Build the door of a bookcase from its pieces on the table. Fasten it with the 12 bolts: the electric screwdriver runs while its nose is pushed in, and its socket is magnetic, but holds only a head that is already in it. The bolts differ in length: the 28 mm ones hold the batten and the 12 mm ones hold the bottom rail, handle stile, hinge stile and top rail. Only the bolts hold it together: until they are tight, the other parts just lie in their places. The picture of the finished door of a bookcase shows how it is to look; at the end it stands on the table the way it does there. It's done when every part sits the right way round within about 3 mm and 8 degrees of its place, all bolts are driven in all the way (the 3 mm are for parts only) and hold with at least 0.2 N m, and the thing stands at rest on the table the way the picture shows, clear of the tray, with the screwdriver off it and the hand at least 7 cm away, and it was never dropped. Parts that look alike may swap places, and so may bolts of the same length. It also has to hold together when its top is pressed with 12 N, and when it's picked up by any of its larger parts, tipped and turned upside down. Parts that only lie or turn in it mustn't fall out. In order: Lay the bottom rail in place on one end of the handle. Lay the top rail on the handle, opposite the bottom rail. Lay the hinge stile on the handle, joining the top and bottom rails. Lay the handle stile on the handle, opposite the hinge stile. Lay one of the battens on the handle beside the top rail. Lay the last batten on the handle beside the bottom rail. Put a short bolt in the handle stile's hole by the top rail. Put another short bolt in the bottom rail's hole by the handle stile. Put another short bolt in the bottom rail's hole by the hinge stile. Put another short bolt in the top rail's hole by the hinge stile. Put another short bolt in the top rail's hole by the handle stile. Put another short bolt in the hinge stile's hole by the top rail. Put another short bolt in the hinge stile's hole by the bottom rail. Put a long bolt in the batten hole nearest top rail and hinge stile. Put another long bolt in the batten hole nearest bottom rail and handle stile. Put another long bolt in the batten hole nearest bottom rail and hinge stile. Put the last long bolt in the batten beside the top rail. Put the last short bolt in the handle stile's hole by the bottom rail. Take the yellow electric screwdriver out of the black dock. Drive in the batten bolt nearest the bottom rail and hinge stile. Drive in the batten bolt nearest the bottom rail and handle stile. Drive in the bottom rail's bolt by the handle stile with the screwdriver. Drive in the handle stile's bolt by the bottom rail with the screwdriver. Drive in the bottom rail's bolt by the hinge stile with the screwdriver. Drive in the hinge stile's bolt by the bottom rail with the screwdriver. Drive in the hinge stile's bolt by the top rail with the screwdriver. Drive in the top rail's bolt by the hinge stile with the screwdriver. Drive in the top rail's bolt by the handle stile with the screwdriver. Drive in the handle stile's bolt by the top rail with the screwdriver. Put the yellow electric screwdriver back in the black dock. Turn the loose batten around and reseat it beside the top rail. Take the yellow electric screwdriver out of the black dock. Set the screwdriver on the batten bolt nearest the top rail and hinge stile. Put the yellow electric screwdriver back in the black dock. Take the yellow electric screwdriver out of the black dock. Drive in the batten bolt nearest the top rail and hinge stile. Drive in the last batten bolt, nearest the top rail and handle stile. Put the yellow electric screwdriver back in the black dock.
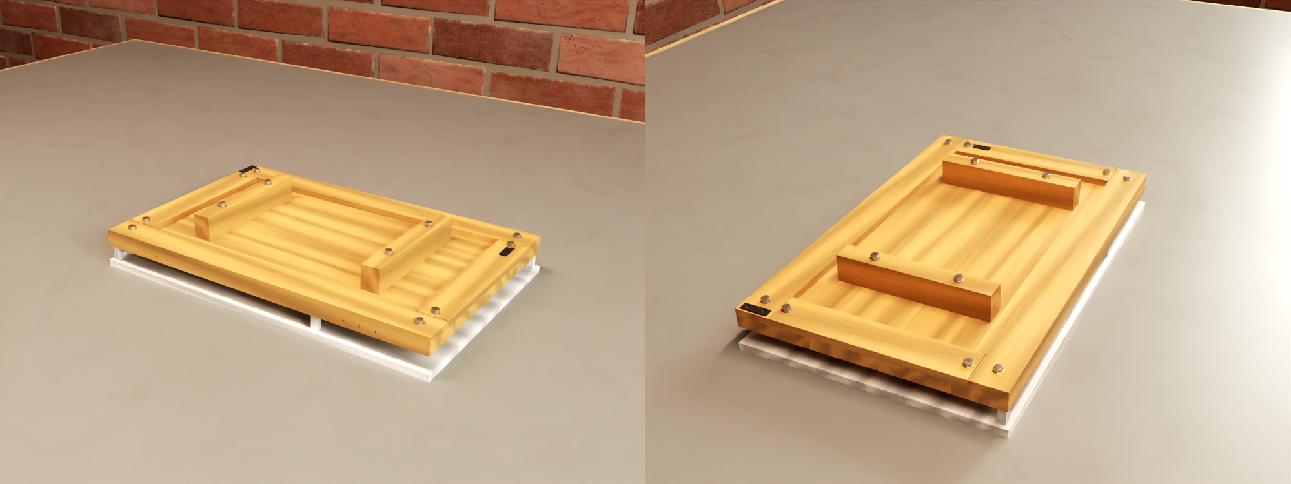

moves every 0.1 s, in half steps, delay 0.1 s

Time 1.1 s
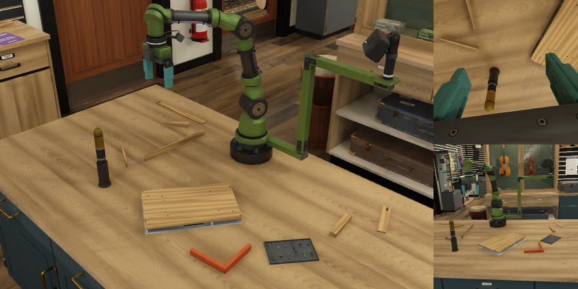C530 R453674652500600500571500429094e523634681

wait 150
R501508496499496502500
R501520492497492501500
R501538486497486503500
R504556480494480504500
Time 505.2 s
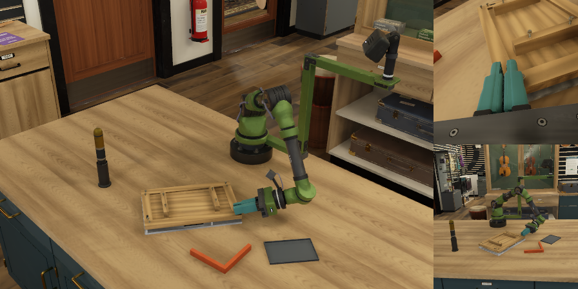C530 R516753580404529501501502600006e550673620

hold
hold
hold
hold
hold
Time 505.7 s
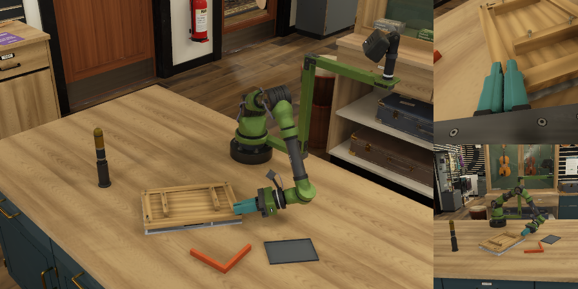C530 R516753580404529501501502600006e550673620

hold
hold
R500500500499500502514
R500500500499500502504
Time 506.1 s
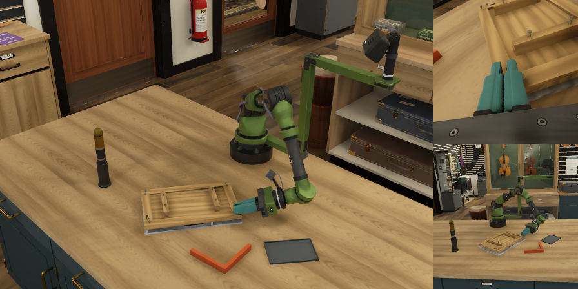C530 R516753580404529501501502600006e550673620

hold
R500498500
R502494501e489496500
R504488501
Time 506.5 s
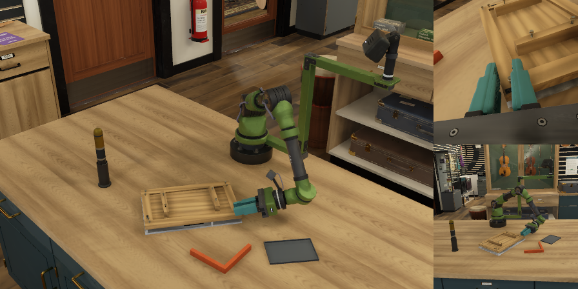C530 R516752579404528500501503600019e550673620

R506482500e490490503
R506482500
R502488501500500500506
R499484504501498498500
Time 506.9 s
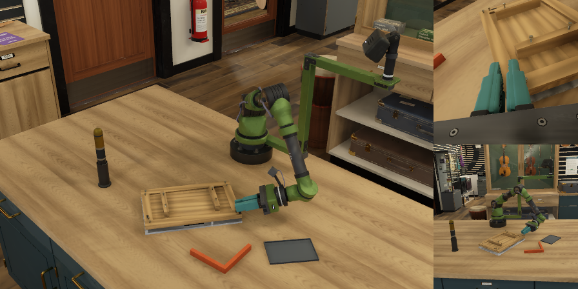C530 R517749580404528501501503600010e548672620

R494474509501498496521
R490458515501496492500
R487444523500494489540
R482432529501492487500
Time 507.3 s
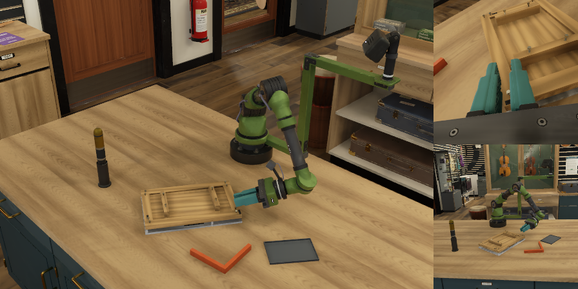C530 R516743582405531499499502600023e546665624

R480426535501490486532
R476422538502488484500
R475420540502490484521
R478420539504490484500
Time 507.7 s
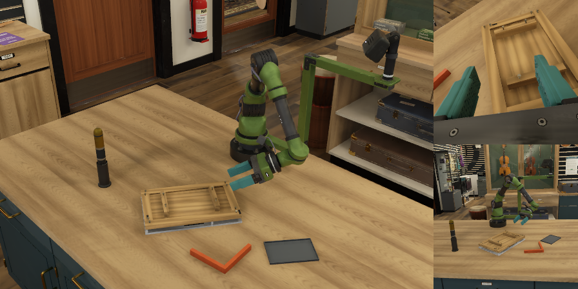C530 R512728589409541492492502600069e539648641

R478420539504490484509
R478420539504490484500
R478420539504490484500
R478422539504490484500
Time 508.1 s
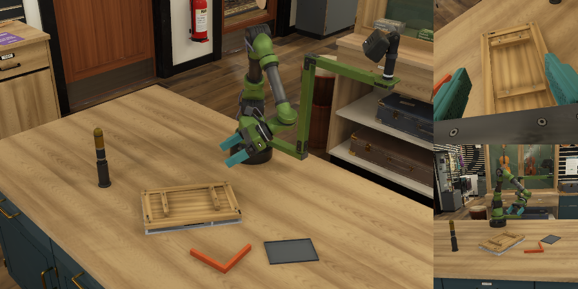C530 R507710597416552486484500599092e536636666

R479426537504490484500
R483432532503492486500
R485442526504492491500
R491464516502494494500
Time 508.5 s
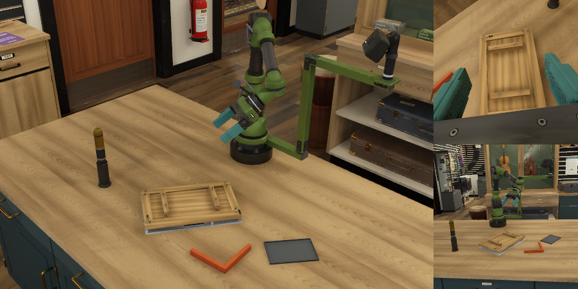C530 R503694605424562482477500597092e539633689

R495486507
hold
hold
R500500500
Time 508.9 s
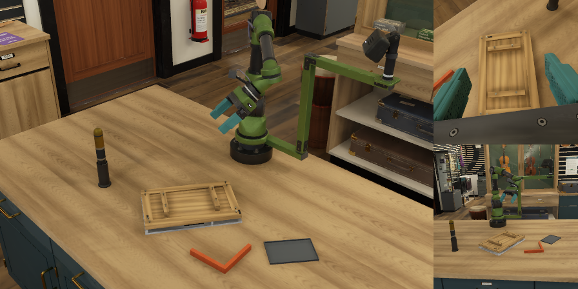C530 R502690607426564480474500596092e540633694

hold
hold
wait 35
R497500501
R488504504500504500500
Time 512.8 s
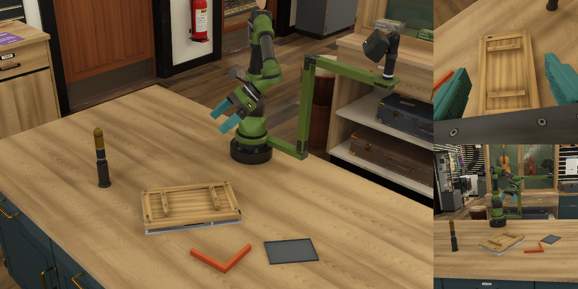C530 R502690607426564480474500597092e540633694

R472508506500506500500
R451514510500510500500
R433520516499512502500
R418524521500516504500
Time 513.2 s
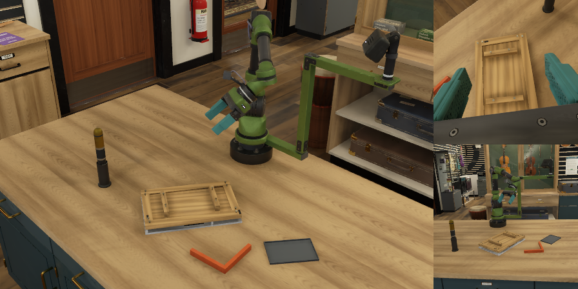C530 R496691608425564483478500598092e540633693

R409528522500518504500
R403530522499518502500
R402530523499518502500
R403528522500518504500
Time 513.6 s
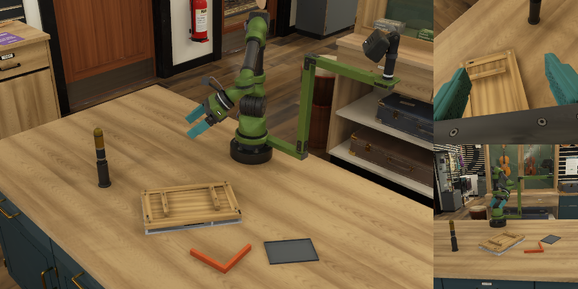C530 R476697613422563493491500600092e538633688

R403528522500518504500
R405528522499518504500
R404526524499518504500
R404526524500518504500
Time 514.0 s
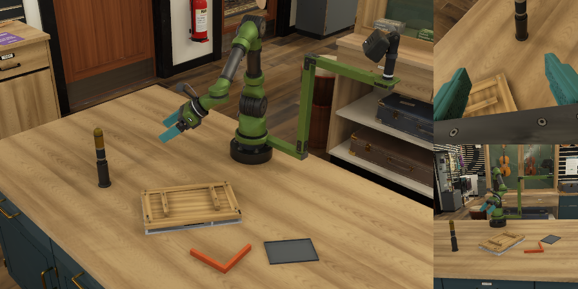C530 R456704618421561504505500600092e532634678

R405526522500518504500
R408526519500518504500
R415524518501516503500
R429520517501514503500
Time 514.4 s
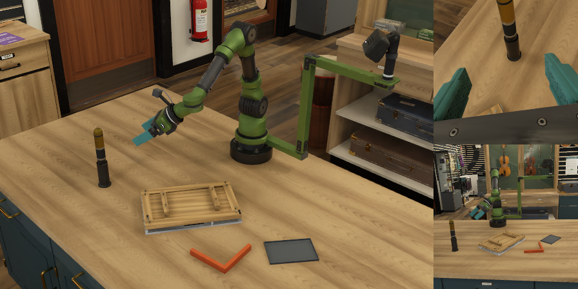C530 R435710623420559515519500598092e522637667

R447516513499510502500
R473508504499504502500
hold
hold
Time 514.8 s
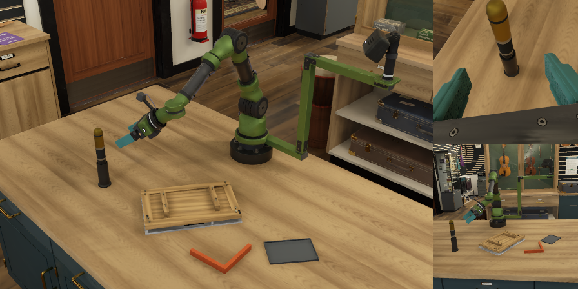C530 R424713626421558522526499597092e516640661

hold
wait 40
R497502501
R493508501
R486518503500502500488
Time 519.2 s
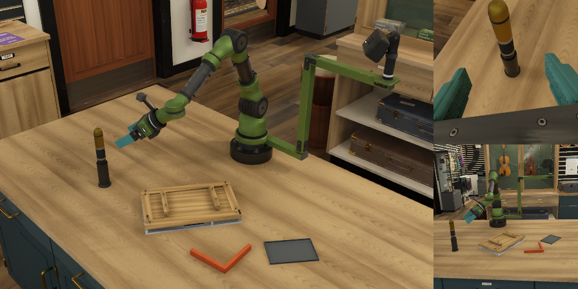C530 R424713626421558521526500597092e516640661

R475530507
R466542510500500500473
R454552514
R445554513500500500475
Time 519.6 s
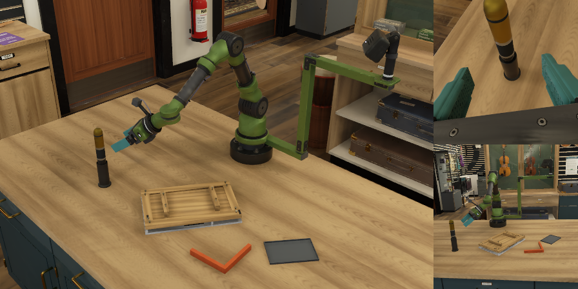C530 R418719627421558522527499596078e511643658

R443548514
R445538513500498500494
R452524513
R461514510
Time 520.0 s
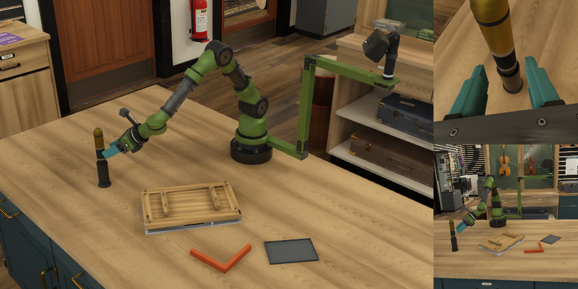C530 R406730630421558522526499596047e502649653

R473506509
R483502504
R491500501
R498500499499500502503
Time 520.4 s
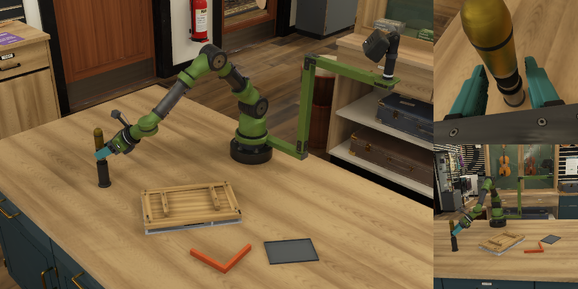C530 R400732632421558522526499597047e498652653

R500500500
R500500500500500500460
R500500500500500500460
R500500500500500500460
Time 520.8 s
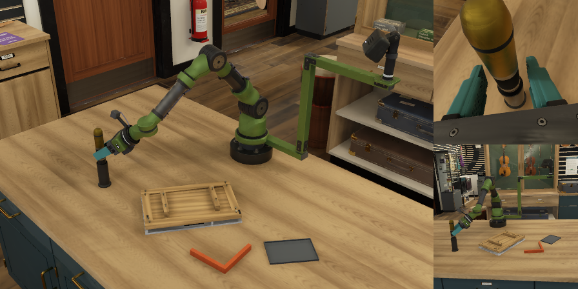C530 R400732632421557522526500597050e498652652

R500500500500500500460
hold
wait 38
R500494500
R500488500
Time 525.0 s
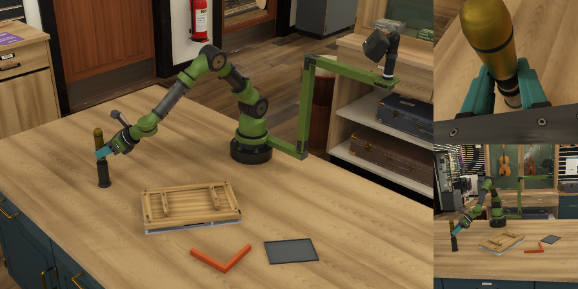C530 R400732632421557521526500597031e498652652

R500472500
R501460498
R501446498
R501434498
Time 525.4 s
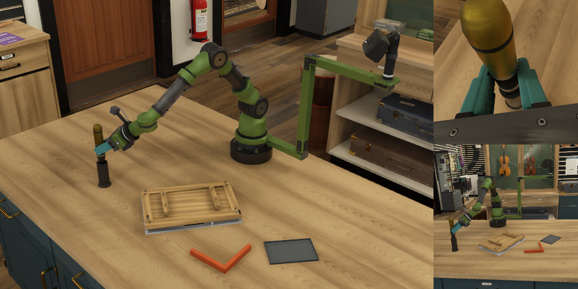C530 R400727632421558522526500597031e500650654

R500430500
R499434502
R500444500
R499454497
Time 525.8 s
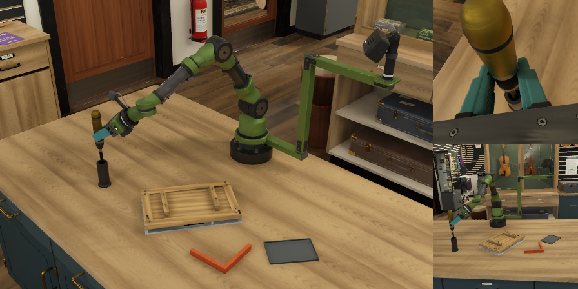C530 R400713632421558522526500597031e503646659

R501468498
R503480499
R511488494
R526492484
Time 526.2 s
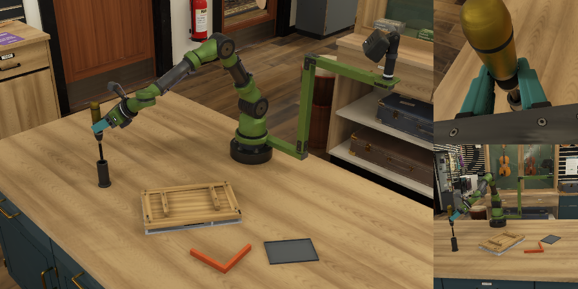C530 R400706632421558521526500597031e505644661

R547498474
R564506463
R576514455
R582516451e524494494
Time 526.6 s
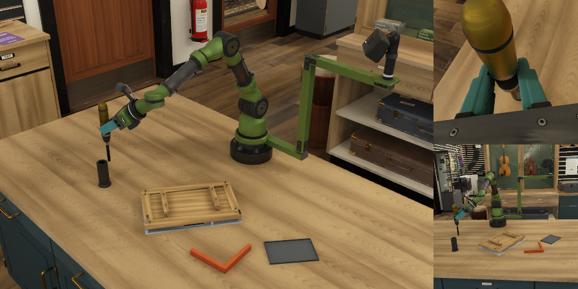C530 R409706626421557521526500597031e510642660

R585518450
R585518450
R587518449
R587516449
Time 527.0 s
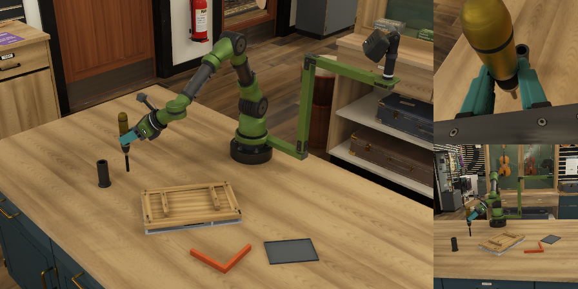C530 R427710616421557521526500597031e515641658

R586518452
R581518453
R573516458
R559512465
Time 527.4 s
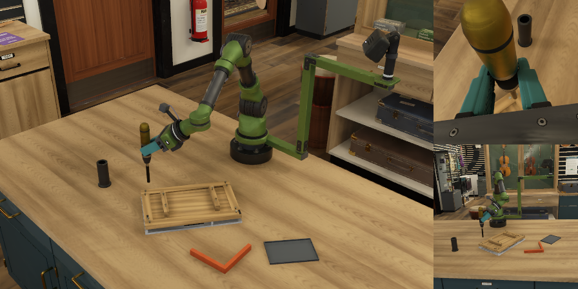C530 R446713605421557521526500597031e520642654

R539508479
R517504490
hold
hold
